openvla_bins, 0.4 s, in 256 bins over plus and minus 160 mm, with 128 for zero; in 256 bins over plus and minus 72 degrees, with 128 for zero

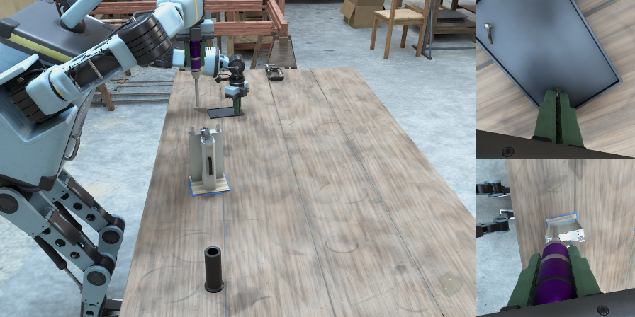R -130 -293 1424, 0 86 50, 98 -11 19, 31. L -4 -208 2041, 2 87 49, 59 -40 70, 3. Base. Camera 831, -1 -87 -49

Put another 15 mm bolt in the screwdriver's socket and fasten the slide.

128 128 128 128 128 128 1 127 119 121 128 129 128 11 128 128 128
